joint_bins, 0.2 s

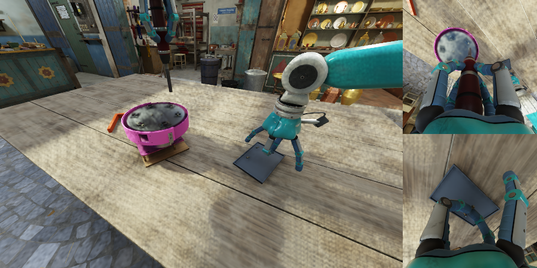R joints 64 36 -76 86 72 -77 -75, 467 -152 46, 0 0 -100, -75 66 0, 0, tips 0 -5 111, 75 0 122, 0 6 111, -75 0 122. L joints 90 39 -67 68 -86 97 28, 557 158 316, 0 -3 -100, 94 -35 1, 23, tips 0 19 122, 19 0 122, 0 -18 122, -16 0 122. Torso joints 473. Base. Head 7 37. Camera 163 11 321, 79 10 -60, 13 -99 0

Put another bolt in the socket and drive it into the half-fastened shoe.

122 126 138 132 122 119 212 0 128 128 128 128 128 128 128 128 128 128 128 128 125 136 134 146 132 124 118 16 128 128 128 128 128 128 128 128 128 128 128 128 128 128 128 128 128 128
